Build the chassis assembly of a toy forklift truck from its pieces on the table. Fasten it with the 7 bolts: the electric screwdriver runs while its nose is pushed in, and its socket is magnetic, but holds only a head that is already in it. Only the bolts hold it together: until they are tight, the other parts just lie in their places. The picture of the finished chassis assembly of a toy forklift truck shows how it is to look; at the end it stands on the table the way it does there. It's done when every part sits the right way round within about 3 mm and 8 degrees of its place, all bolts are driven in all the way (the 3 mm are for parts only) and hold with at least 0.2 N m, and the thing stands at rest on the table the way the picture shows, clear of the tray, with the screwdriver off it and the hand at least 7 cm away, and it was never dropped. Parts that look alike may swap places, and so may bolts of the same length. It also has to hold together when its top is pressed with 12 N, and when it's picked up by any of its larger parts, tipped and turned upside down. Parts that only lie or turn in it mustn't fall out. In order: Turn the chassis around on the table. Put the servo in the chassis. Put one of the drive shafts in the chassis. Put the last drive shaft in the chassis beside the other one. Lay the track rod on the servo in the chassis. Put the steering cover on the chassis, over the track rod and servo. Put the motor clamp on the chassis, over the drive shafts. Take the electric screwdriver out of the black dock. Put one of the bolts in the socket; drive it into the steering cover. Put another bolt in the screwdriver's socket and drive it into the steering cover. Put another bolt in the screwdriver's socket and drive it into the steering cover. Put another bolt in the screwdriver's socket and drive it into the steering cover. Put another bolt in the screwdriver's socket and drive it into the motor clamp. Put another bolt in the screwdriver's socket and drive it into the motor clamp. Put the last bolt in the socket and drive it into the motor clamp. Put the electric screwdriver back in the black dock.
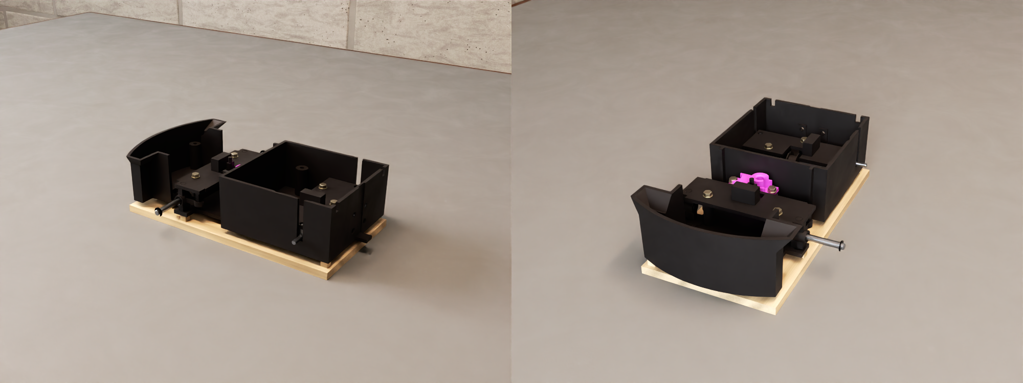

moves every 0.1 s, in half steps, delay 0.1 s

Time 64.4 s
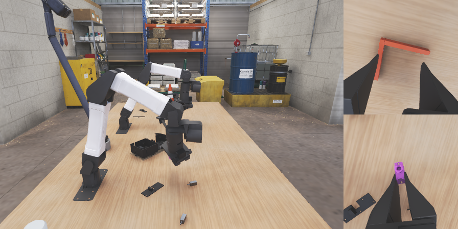C517 R500603451499588548589479540013 L506599578500600498498502600075

R507552610522516552500
R511562593517512541500
R510564570513510529500
R507560547508508518500
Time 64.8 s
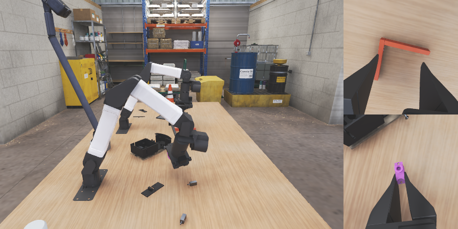C517 R498611466480581555593499536013 L506599578500600498498502600075

R502548530505508513500
R500534520
R495528513
hold
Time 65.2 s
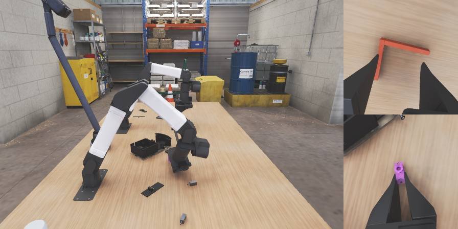C517 R499617469477579557594504533013 L506599578500600498498502600075

R494518511
hold
hold
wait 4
R496510506502502504510
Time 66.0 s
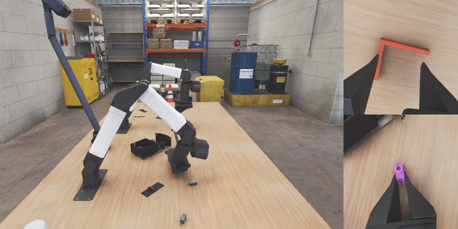C517 R499618469477579557594504533013 L506599578500600498498502600075

R501500502500500500500
R502496499499500498500
hold
hold
hold
R503496501
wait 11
R501492497
R496478486497496497500
R492464475495490498500
R486448467493482494500
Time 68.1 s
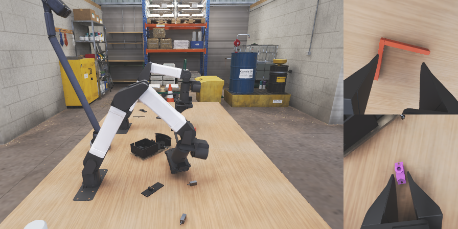C517 R499617469477579557594504533023 L506599578500600498498502600075

R484432463490470487500
R484416472488452477500
R483406485486436467506
R481408495484422461500
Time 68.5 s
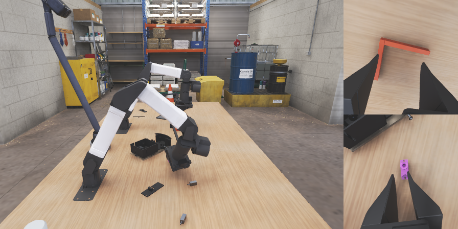C517 R498612466474580554591503541023 L506599578500600498498502600075

R476422499483412459526
R469450498481408467500
R470474491479408472504
R478488483478408474500
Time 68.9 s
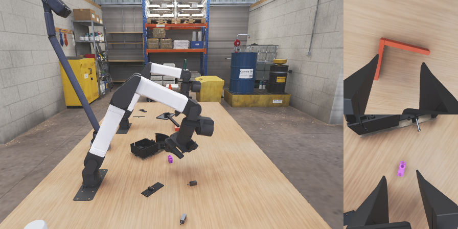C517 R498602468474588540571489569053 L506599578500600498498502600075

R488498481478406473500
R497508482478406473500
R506522484478404473500
R522536491478406468500
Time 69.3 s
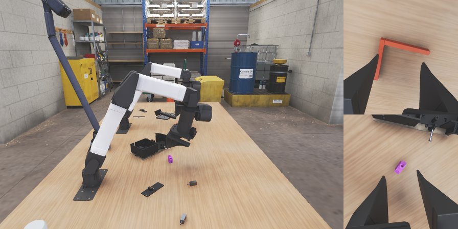C517 R497599469478595523537486592055 L506599578500600498498502600075

R534548494480406467500
R528564495479410472500
R523574497481420480500
R512572497481434486500
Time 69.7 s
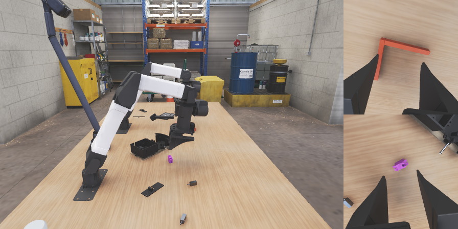C517 R498603469485599506491493599055 L506599578500600498498502600075

R502564495484450494500
R501550491
hold
hold
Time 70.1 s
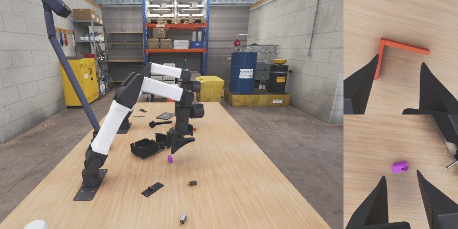C517 R497609470488599498470498595055 L506599578500600498498502600075

hold
R505522496
R503522497494494501500
hold
